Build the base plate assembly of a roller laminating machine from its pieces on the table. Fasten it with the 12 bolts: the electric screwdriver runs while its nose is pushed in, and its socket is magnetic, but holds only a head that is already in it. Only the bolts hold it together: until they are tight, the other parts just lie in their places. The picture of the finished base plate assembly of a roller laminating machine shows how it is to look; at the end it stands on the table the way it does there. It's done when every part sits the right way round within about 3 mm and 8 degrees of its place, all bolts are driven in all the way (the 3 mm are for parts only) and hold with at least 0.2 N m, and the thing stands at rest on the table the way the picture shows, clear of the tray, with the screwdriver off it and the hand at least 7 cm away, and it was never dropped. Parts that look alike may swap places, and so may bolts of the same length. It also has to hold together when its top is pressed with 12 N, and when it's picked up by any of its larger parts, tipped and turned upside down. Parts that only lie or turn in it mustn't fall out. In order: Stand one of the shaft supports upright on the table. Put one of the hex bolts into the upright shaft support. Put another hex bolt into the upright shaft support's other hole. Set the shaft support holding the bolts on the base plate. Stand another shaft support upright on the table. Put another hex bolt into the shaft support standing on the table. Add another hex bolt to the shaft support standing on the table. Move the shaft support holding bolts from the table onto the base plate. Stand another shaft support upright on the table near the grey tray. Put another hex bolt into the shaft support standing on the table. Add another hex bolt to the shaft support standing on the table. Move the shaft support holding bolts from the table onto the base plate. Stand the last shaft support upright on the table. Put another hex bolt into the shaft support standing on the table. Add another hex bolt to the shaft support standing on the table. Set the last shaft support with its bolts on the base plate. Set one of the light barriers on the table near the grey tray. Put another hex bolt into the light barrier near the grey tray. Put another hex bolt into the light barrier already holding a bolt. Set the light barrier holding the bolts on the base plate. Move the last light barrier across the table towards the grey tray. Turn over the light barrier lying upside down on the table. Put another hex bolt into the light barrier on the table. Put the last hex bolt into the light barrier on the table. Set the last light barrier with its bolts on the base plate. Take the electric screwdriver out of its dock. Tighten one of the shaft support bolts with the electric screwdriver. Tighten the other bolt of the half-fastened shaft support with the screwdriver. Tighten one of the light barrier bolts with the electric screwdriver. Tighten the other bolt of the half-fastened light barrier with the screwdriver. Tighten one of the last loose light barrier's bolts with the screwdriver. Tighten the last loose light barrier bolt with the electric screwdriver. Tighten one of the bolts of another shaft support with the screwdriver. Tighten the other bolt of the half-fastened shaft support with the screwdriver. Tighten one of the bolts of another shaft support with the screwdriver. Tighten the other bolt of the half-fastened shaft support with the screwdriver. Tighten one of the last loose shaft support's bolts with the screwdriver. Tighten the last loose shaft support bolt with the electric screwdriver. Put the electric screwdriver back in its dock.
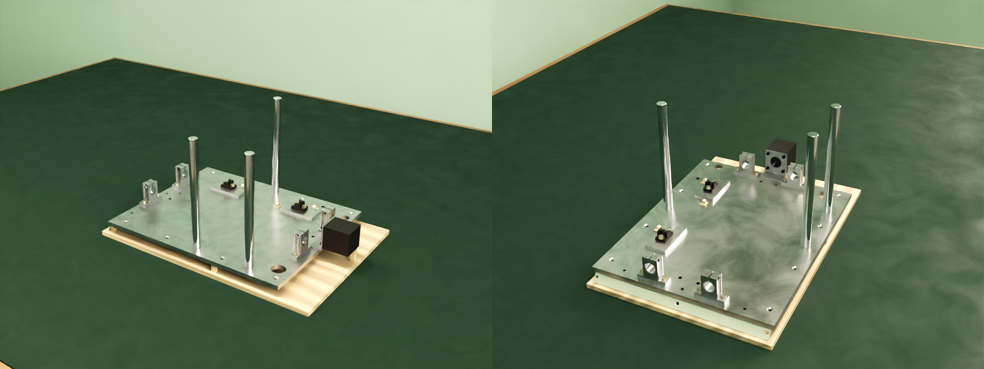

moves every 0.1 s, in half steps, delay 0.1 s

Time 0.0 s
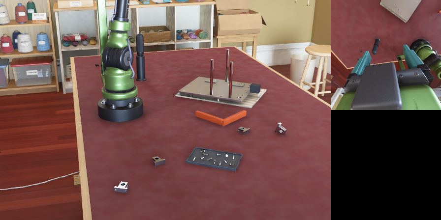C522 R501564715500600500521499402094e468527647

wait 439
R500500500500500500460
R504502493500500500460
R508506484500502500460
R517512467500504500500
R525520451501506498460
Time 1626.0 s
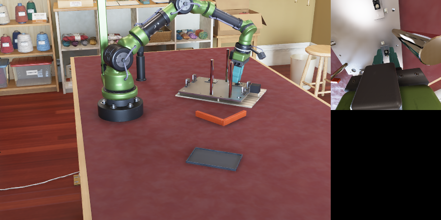C522 R575643690484598508546500589021e515560661

R483450489507512498540e475454477
R472448480509520495540
R454450478512528494531
R434452480514532496500
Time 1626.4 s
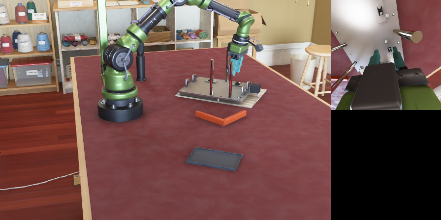C522 R569633687489598516558493581060e506547656

R421452490515528497500
R413454502514522499500
R408458515510514500500
R406464524507506504500
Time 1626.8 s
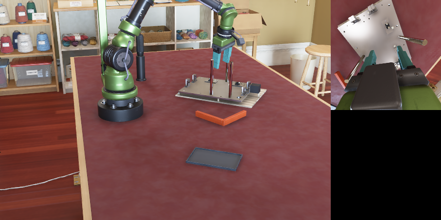C522 R551623687495596528571484569062e488533648

R405466531505500507500
R406466537504496508500
R407466545504492508500
R406466549501490508500
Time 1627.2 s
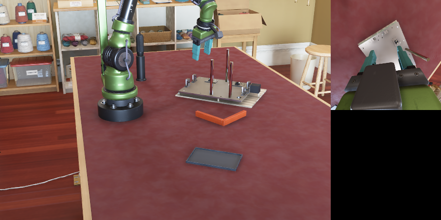C522 R531616695491595531570484569062e475527642

R409468552499486507500
R411468552498484509500
R413470550498484509500
R413470553498482509500
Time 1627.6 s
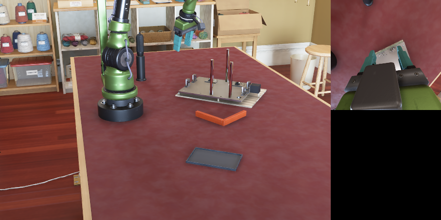C522 R512609705483594528564489576062e469526640

R412472557498480509500
R412472560497480510500
R415474563495478509500
R419474561495478509500
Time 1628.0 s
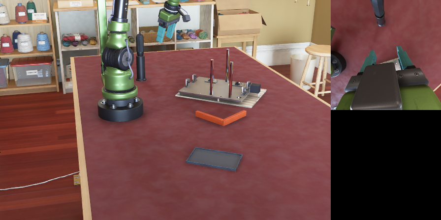C522 R495603716474594523554494584062e468526643

R426478556495478509500
R435482548496480507500
R453486536498486506500
R471490523499492504500
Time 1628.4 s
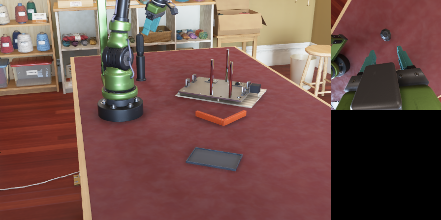C522 R480599728466593516540499592062e469528650

R486496511500496503500
R495498503
hold
hold
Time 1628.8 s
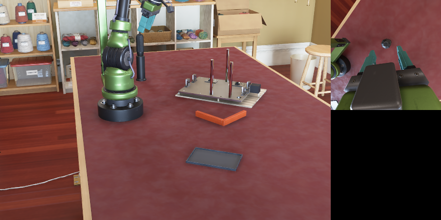C522 R478598730464592515538500593062e469528651

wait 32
R500502500500498500500
R499506502500496500500
R495514503500494500500
R489524507500490500500
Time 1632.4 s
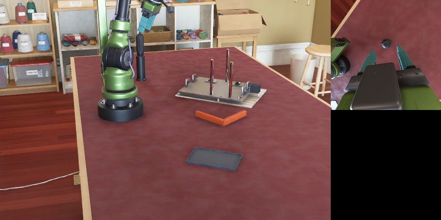C522 R477599730464592514536500593062e470529652

R488532508500486500500
R488534508500484500500
R488534508500486500500
R485536509
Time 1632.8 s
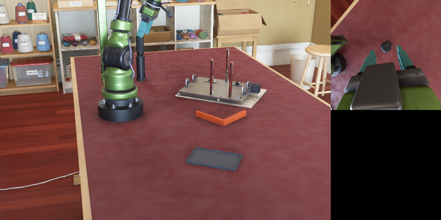C522 R475605731463592510526500596062e471530656

R484540507500498500500
R483544505
R485542503
R486536501
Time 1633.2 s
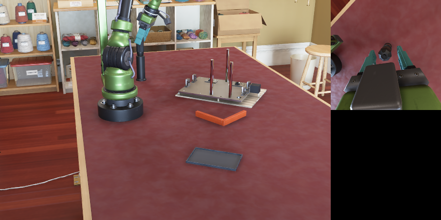C522 R471615733462592509524501597062e472532659

R490526502
R493518502
R496510502
hold
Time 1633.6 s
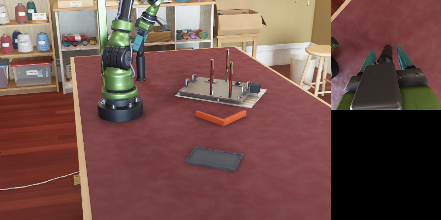C522 R469619733462592509525500597062e472532661

hold
R500500500500500500460
R500500500500500500460
R500500500500500500460
hold
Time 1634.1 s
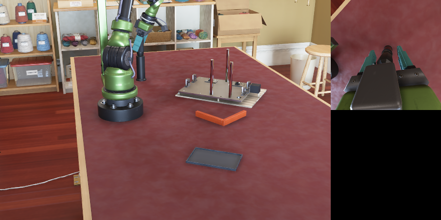C522 R469620733462592509525500597042e472532661

R500500500500500500471
hold
hold
hold
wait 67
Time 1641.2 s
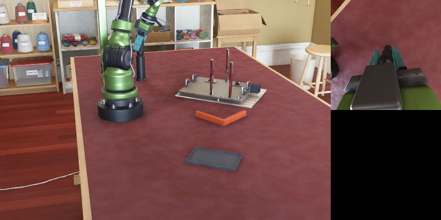C522 R469620733462592509525501597037e472532661

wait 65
R502496501
R500490500
R502476501
R503464500
R503446500
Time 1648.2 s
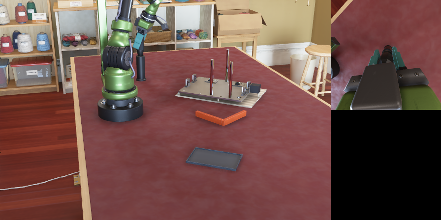C522 R470614733462592509525500597037e471532659

R503434500
R502420501
R500412500
R501410498
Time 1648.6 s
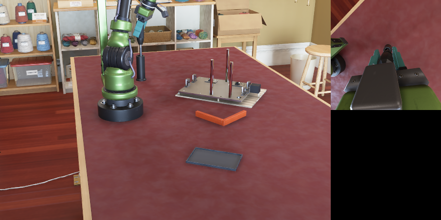C522 R470597733463592509525500597037e469530655

R505414494500502500500
R514432483499510502500
R526456472502518501500
R543484460500528500500
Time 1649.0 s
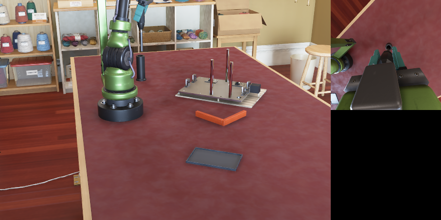C522 R473585730463592512531500595037e468528650

R555506452500536500500
R562520442499540502500
R568524439500542500500
R571526439498544499500
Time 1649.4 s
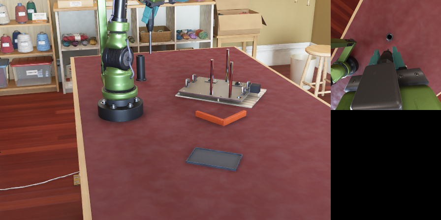C522 R486588718467592522557500582037e465525639

R571528439498544499500
R571526439499544502500
R572526440500544500500
R574526441498544499500
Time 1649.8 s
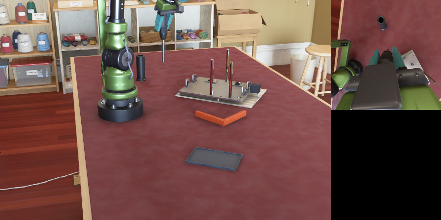C522 R501594705476592532581501559037e462525632

R574528441498542499500
R571528442498540499500
R563526445500538500500
R548522454500532500500
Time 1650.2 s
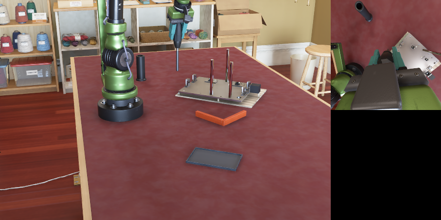C522 R516601693487592537595501532037e462525630

R535518464500524500500
R521512478498514499500
R509508489497506500500
R503504497499502502500
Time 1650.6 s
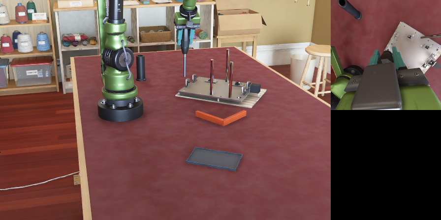C522 R521604688491592537598501521037e462525630

hold
R500498500
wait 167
R502500501
R505502507
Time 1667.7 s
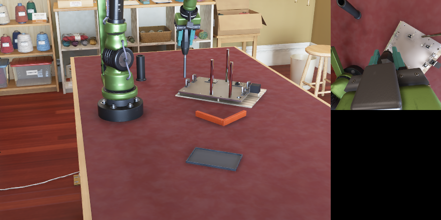C522 R521604688491592538598501520037e462525631

R507502511
R507504513
R507506513
R508506512
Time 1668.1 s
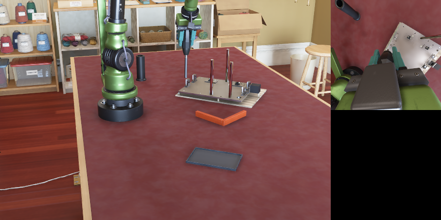C522 R522606691491592537598501521037e465525633

R506506508
R502506504
R500506500
R500506500
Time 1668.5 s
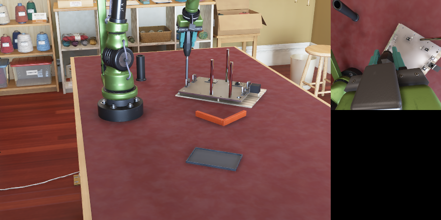C522 R523607692491592538598501521037e466525634

hold
hold
hold
hold
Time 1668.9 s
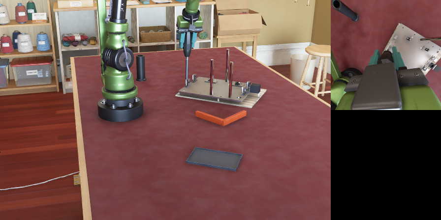C522 R523607692491592538598501520037e466525634

hold
hold
hold
hold
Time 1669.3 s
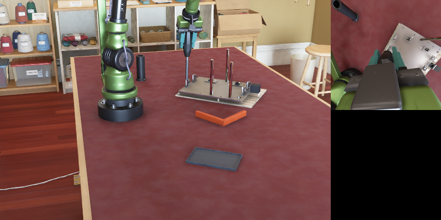C522 R523607692491592538598501520037e466525634

hold
hold
hold
hold
hold
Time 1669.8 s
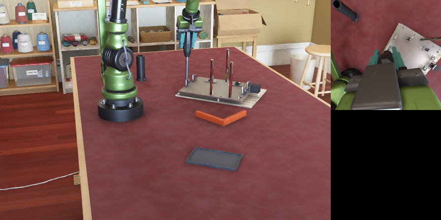C522 R523607692491592538598501520037e466525634

hold
hold
hold
hold
hold
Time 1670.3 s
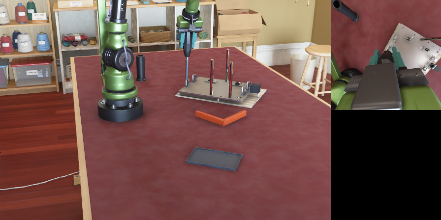C522 R523607692491592538598501520037e466525634

hold
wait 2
R500498500
R500494500
R500492497
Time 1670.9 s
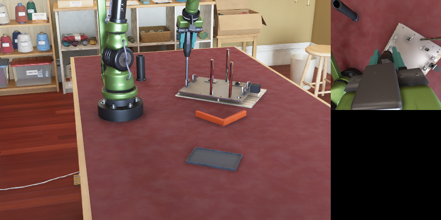C522 R523607692491592537598501520037e466525634

R495492493
R493496489
R495502491
R495508493
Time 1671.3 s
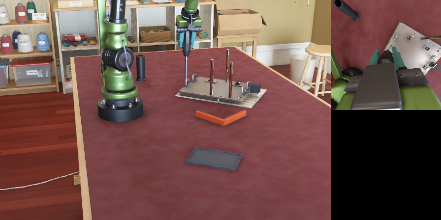C522 R522607690491592538598501520037e464525633

R497514497
R500516500
R502516501
R502512501
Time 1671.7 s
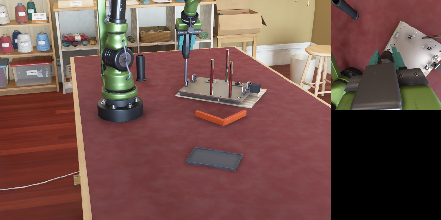C522 R522610690491592538598501520037e465525633

R500508503
R500504503
R500502500
R500502500
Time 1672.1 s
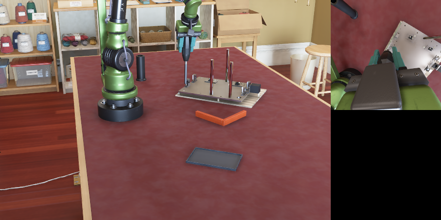C522 R522612690491592538598501521037e466525634

R503500500
R502500501
hold
hold
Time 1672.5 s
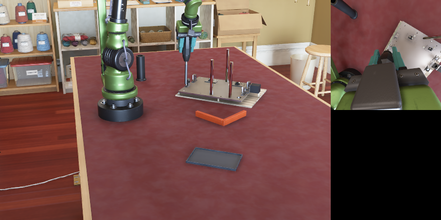C522 R522612690491592537598501520037e466525634

R497502500
R498502499
hold
R501502498
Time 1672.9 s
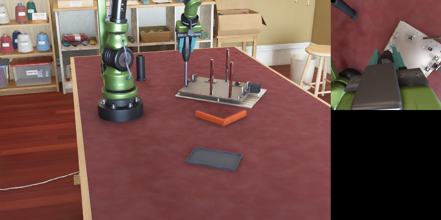C522 R522612690491592538598501520037e466525634

hold
R503502500
R504502498
hold
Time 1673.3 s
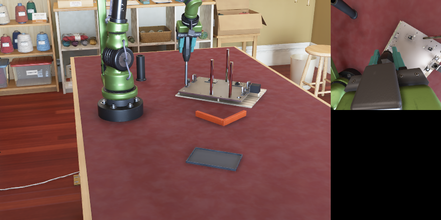C522 R522612690491592538598501520037e466525634

hold
hold
R498500499500500500500
hold
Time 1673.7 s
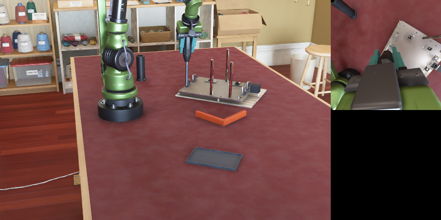C522 R522612690492592538598500520037e466525634

R497502500
hold
hold
hold
